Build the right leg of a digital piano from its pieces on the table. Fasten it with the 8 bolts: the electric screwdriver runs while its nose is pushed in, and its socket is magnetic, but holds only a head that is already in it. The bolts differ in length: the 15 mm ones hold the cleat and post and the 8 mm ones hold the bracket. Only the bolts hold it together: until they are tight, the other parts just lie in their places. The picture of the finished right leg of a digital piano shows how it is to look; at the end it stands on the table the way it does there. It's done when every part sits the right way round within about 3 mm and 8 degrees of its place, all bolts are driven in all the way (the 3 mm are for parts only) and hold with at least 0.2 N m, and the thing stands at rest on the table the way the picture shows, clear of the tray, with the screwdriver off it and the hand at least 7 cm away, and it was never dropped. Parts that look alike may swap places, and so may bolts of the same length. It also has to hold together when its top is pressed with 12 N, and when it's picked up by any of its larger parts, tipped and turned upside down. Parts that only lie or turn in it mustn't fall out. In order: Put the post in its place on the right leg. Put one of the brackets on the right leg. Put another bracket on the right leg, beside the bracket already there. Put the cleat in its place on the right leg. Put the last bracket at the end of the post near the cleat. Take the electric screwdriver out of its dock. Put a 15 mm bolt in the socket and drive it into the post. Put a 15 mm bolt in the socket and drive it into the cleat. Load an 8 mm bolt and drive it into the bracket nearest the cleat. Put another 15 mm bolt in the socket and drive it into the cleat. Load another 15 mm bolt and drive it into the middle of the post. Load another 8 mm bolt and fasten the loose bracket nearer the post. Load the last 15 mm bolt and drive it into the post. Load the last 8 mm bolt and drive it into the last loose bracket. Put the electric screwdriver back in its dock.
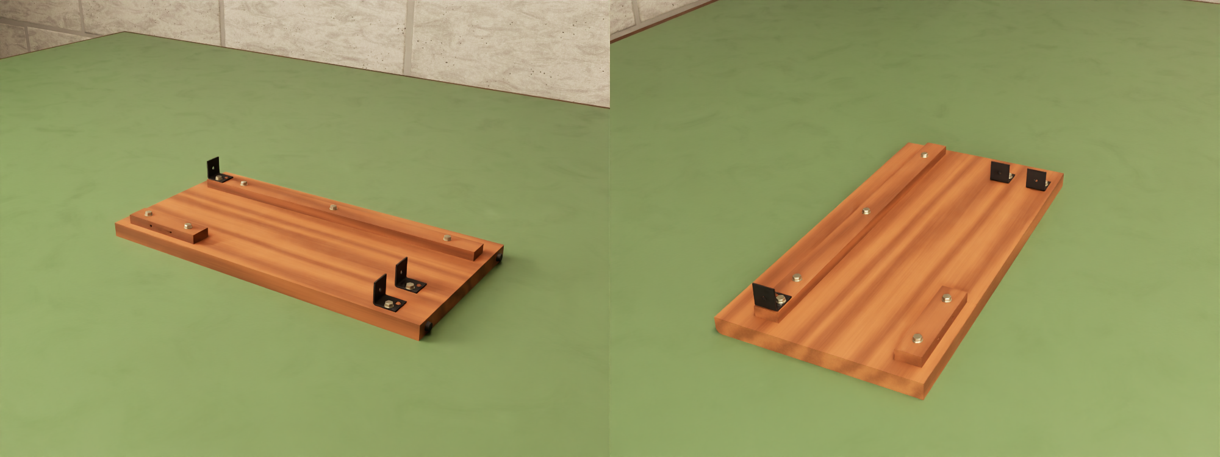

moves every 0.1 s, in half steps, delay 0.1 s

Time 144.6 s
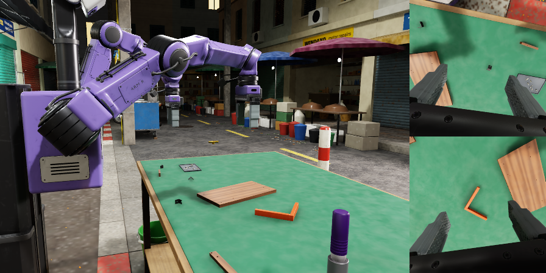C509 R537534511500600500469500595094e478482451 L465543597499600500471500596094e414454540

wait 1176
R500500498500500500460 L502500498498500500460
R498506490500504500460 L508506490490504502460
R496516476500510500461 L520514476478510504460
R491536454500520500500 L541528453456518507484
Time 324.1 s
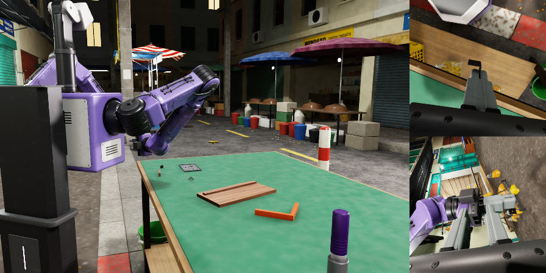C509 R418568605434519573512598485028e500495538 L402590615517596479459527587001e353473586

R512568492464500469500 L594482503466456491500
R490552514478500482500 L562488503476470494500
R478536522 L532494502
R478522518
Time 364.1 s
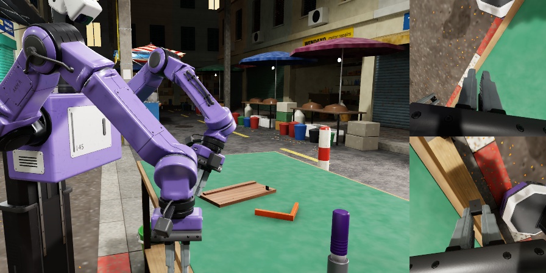C509 R487595393500600501400500499017e427483407 L492576459463589474572546552010e467481527

R530500528500492500500 L512500530500492500500 B500500474
R530500530500492500500 L514500530500492500500 B500500481
R532500530500492500500 L512500530500492500500 B500500487
R532500530498492500500 L514500532500492500500
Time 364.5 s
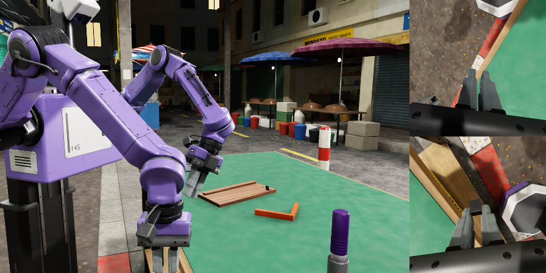C509 R483595389500600501400500502017e422485406 L491576455462589475574545550010e469478523

R532500530498492500500 L514498532500492500500
R526500526500494500500 L512500528500494500500
R520498520500496500500 L508500520500496500500
L504500512
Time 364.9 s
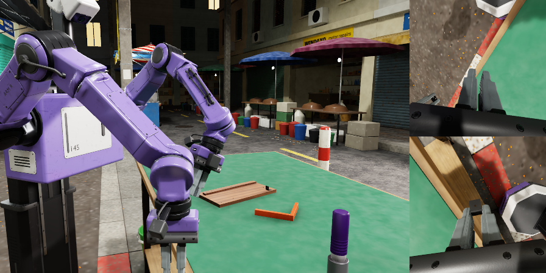C509 R487595393499600500400499499017e424486408 L492576459463589474572545552010e469477526

R504500504500498498500 L500500504500498500500
hold
hold
hold
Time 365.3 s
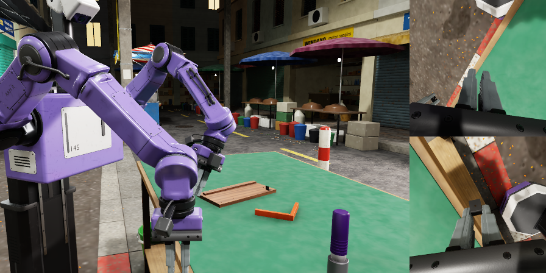C509 R488595394500600500400500498017e424487409 L493576460463589473572546553010e470477527

hold
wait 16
R500500504502504500500 L500498504498498500500
R502498514504516498500 L502496512494494502500
R504494532512536496500 L506490528488488506500
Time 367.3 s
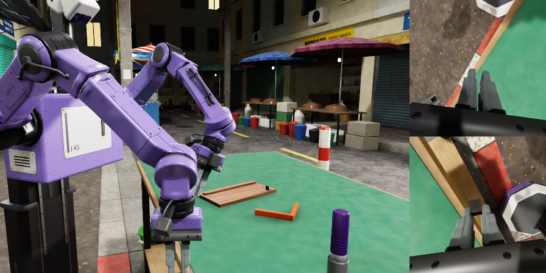C509 R488595394500600501400500500017e424486409 L493576461463589472571546553010e470476528

R509488558520562496500 L513482552480480512500
R511482580530586498500 L521474576472472518500
R511478596536602499500 L525466598464466525500
R510474604542612505500 L530460610460462529500
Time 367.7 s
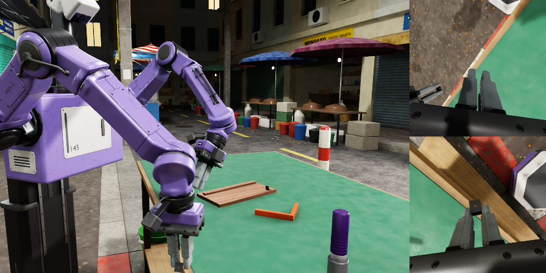C509 R490593405505599514409499542017e424484411 L496572471461580455559559555010e474474545

R510472606546616511500 L530456614458462533500
R510472606550616517500 L530456612459464535500e502534666
R512472608554614523500 L530456610459466535500
R512474610556612529500 L525462598461470535500
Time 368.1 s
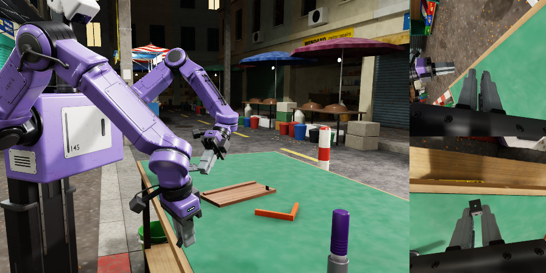C509 R491589420513594531447480583017e422481412 L500566488461562432537578550010e475477567

R512474612559610535500 L519474576466474531500
R512474614561606539500e500494506 L507488542474482524500
R510474614563602545500 L494502502484488516500
R510472610565598549500 L486512476
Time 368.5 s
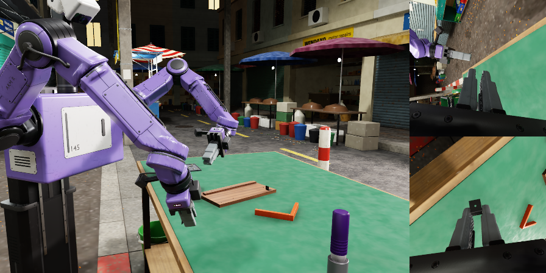C509 R493584441521583552518444581017e421479414 L502562499464540416516592537010e473486588

R510472608567594555500 L483514466496498504500
R510472606569590561500 L488512474
R514472606573584565500
R516470608573580569500
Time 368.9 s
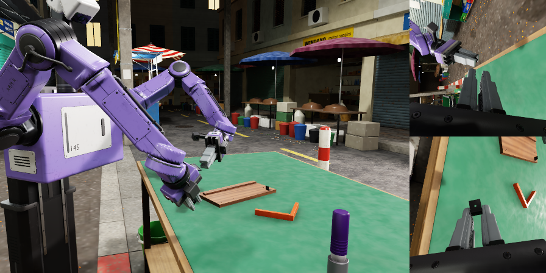C509 R494580459528568568571438533017e422481413 L500564494464538415514593535010e475488587

R516470606575574573500
R512472604575568575500e518536484 L500500498
R509474598573558573500
R505478586563548565500
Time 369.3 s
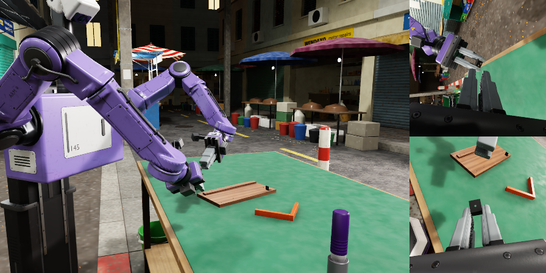C509 R496575476533550580594472479017e425486410 L500564494464538415514592535010e475488587

R505482564549534549500
R503488542533520534500
R500494520
R500498508508504506500
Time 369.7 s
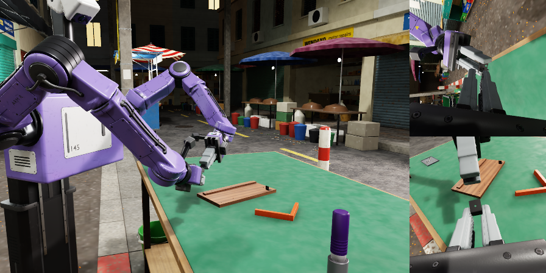C509 R497573485535539585592501462017e427491408 L500564494464538415514592535010e475488587

hold
hold
hold
hold
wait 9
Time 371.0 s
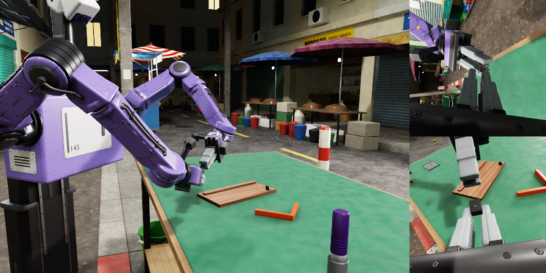C509 R497573486536538585592501461017e427492408 L500564494464538415514592535010e475488587

L498502496
L494508488502498500500
L490514474
L483518462502496500500
L483520460
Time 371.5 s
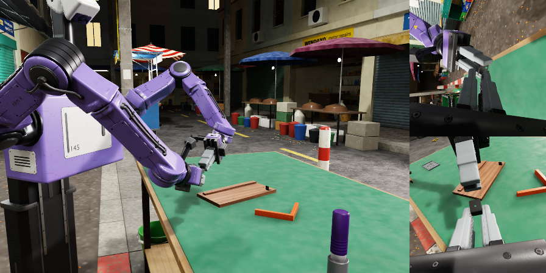C509 R497573486536538585592501461017e427492408 L499566491465539415514592536010e477488585

L486518468
L490512480
L496506490
hold
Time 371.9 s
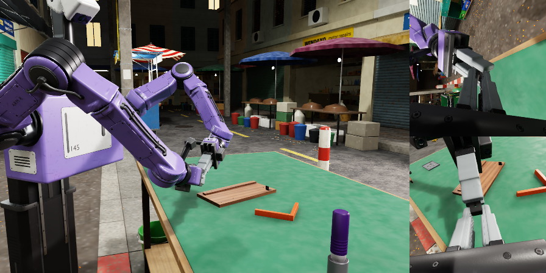C509 R497573485536538585592501461017e427492408 L497568487465539415513592537009e479490583

hold
L500500500500500500491
hold
hold
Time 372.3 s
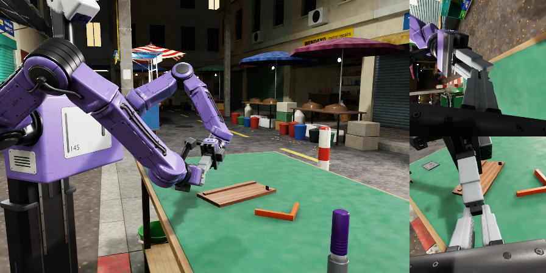C509 R497573485536538585592501461017e427492408 L497568487465539415513592537000e479490583

hold
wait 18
R498500500500500500515
R498500500500500500508
hold
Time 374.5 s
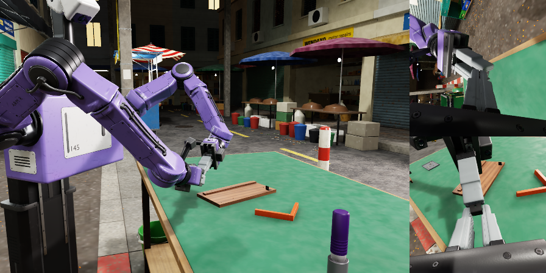C509 R497573485536538585592501461031e427492408 L497568487465539415513592537000e479490583

hold
hold
R498498492
R496494482 L500500502
R487486462 L500500504
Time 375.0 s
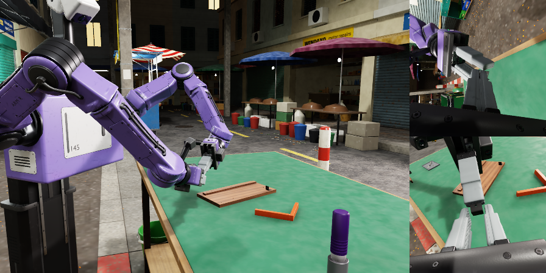C509 R496573485536538585592501461025e427491407 L497568487465539415513592537000e479490583

R479478446 L504502506502500498500
R475478446e466470483 L514506518506502494500
R479480458 L529514536512504488500
R486488476 L549522561518506482500e490474488
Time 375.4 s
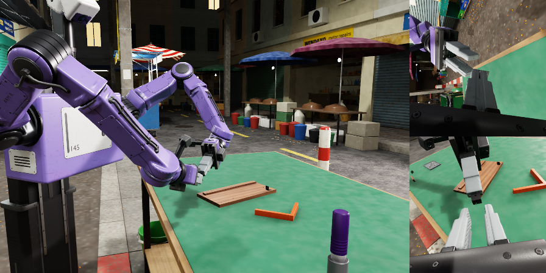C509 R493570477536538585592501461025e423488404 L498569488466541416515591538000e478489583

L567530583524508474500
L575532599530510470500
L578536605532512468500
L580536609534514469500
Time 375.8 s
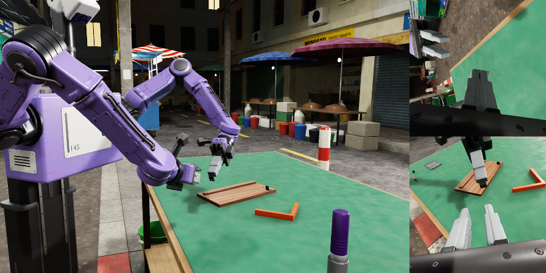C509 R492569475536538585592501461025e421486404 L510574504470559425532580550000e476484581

R500500500 L582536613534514469500
L584538615536516469500
L586542615536516469500
L584540615536518471500
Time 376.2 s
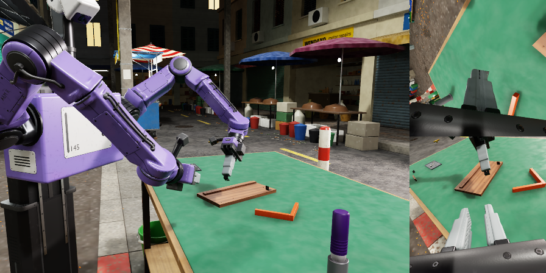C509 R492569475536538585592501461025e421486404 L524581523475576440549563560000e477483578

L584538613536518471500e520510468
L582534613538520473500
L580534613538520473500
L580532613538520475500
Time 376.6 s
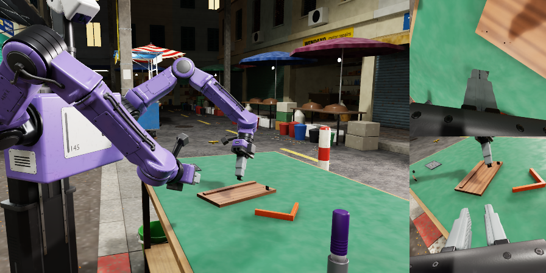C509 R492569475536538585592501461025e421486404 L536586539481588457562545565000e479485574

L582534615538520475500
L586532615538520477500
L586534615538522477500
L580534609538522479500
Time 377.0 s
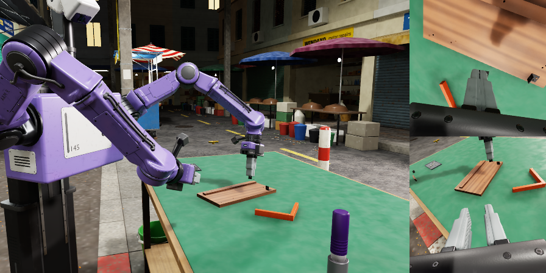C509 R492569475536538585592501461025e421486404 L551592561491598481575520563000e485492570

L573538599536520481500
L557544579528516486500
L543550557520510490500
L525548536512506494500
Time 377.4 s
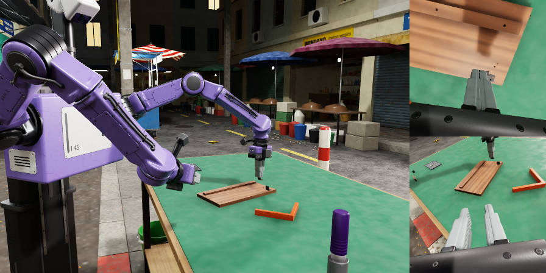C509 R492569475536538585592501461025e421486404 L561598575498600498582503557000e490501568

L514540518
L506524506
L502512502502500498500
hold
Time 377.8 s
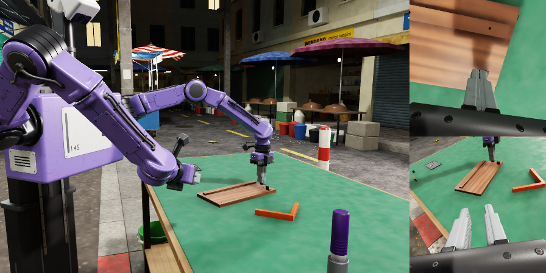C509 R492569475536538585592501461025e421486404 L563603577499600500583501556000e491505567

hold
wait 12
L500502500
L502506500
L502512500
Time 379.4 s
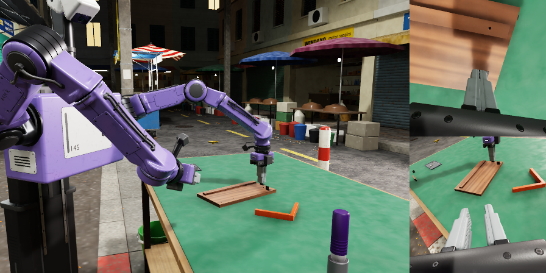C509 R492569475536538585592501461025e421486404 L563604577499600501583500556000e491506567

L504516500
L504516500
L502512500
L500508500
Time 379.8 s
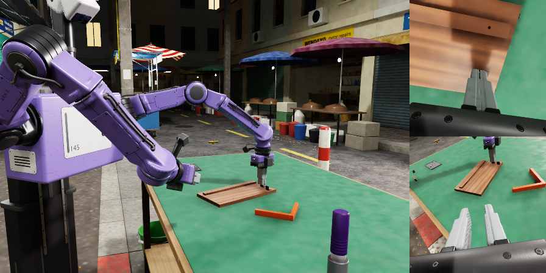C509 R492569475536538585592501461025e421486404 L564606577499600501583500556000e492508567

hold
hold
hold
hold
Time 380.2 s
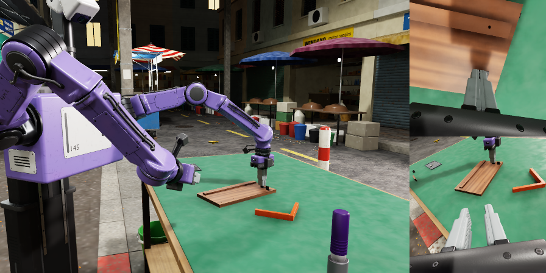C509 R492569475536538585592501461025e421486404 L564606577500600501583500556000e492508567

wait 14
L498504500
L496502500
hold
L496504500
hold
L500502500
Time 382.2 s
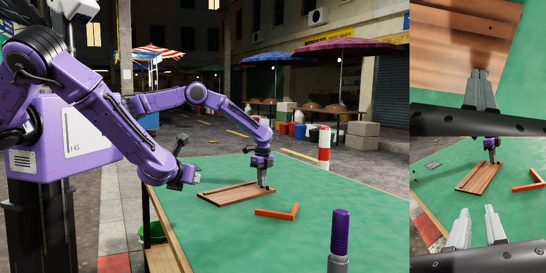C509 R492569475536538585592501461025e421486404 L563607577500600501583500556000e492508567

L502502500
L502502502
L500502502
hold
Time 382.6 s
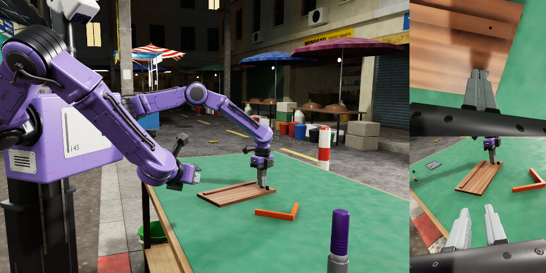C509 R492569475536538585592501461025e421486404 L563607577499600501583500556000e492508567

hold
hold
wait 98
L500502502500500500514
L500502502500500500509
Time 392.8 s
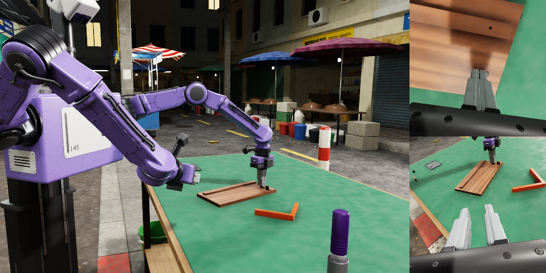C509 R492569475536538585592501461025e421486404 L563607577499600501583500556000e492508567

hold
hold
L500496498
L502488498
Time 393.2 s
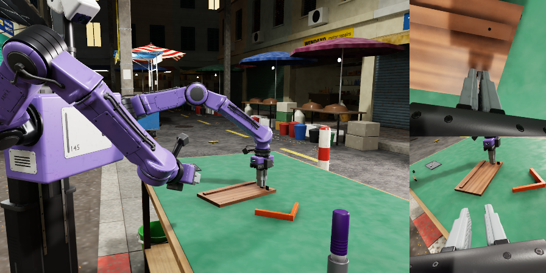C509 R492569475536538585592501461025e421486404 L563607578499600501583500556008e492508567

L502476498
L500460500
L500446500
L500436500
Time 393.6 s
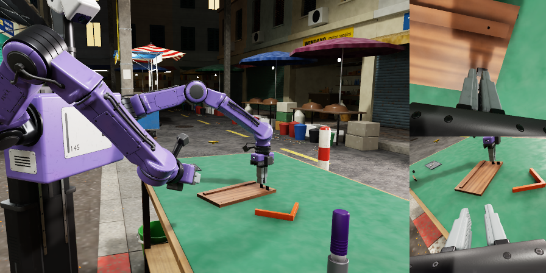C509 R492569475536538585592501461025e421486404 L563602578500600501583500556008e491505567

L500440500
L498456500
L498472498
hold
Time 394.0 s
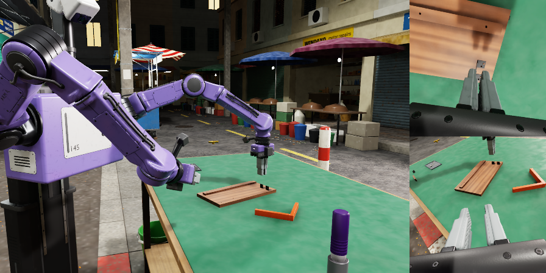C509 R492569475536538585592501461025e421486404 L563594578500600501583500556008e489500568

hold
L500500500
hold
hold
hold
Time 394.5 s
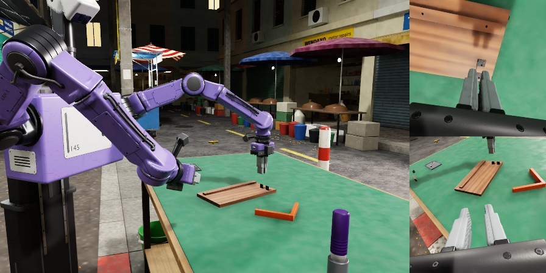C509 R492569475536538585592501461025e421486404 L563593577499600501583500556008e489499568

R500500502 L498498504 B500500504
R502500508500498500500 L494498514500498500500 B500500511
R504500518500494500500 L488500530500496500500 B500500521
R506500530500492500500 L481502548500492500500 B500500530
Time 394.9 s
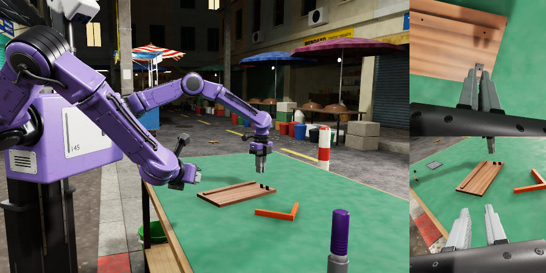C509 R493569479533538587593501464025e424486405 L560593584499600501581500559008e487499572

R509500538500490500500 L473502560500490500500 B500500539
R507500542500490500500 L469500562500490500500 B500500546
R505498540500490500500 L465500561500490500500 B500500554
R501498538500490500500 L465498555500492500500 B500500561
